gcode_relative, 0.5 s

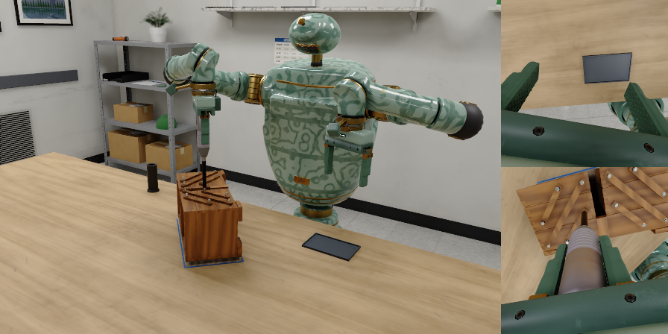R 525 -136 326, 0 0 -100, -71 -70 0, 35. L 455 249 273, -1 0 -100, -34 -94 0, 100. Base. Camera 1439 567 626, -81 -49 -32, -52 85 2

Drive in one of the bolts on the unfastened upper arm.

T1 G91 G1 X-0.1 Y-0.3 Z-6.5 A0.0 B0.0 C0.0 S24.8
